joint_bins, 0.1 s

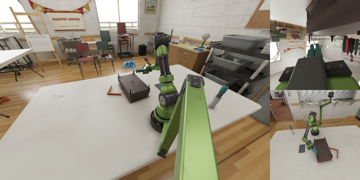R joints 47 32 -25 113 80 78 10, 350 -372 154, 91 -6 -40, -1 98 -17, 6. Camera 16 421 561, 33 -73 -60, -91 -41 0

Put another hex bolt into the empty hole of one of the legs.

125 130 133 133 148 131 131 0
